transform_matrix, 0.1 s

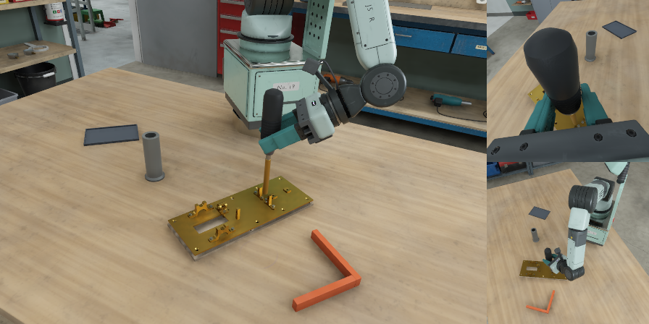R 154 398 178, 79 -32 -53, -36 -93 2, 41. Camera 400 960 506, -28 -80 -53, -95 31 4
matrix: 0.496 -0.365 0.788 0.154 -0.180 -0.931 -0.318 0.398 0.849 0.016 -0.528 0.178; gripper: 0.041

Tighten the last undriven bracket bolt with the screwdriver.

matrix: 0.495 -0.366 0.788 0.153 -0.180 -0.931 -0.318 0.397 0.850 0.016 -0.527 0.179; gripper: 0.001
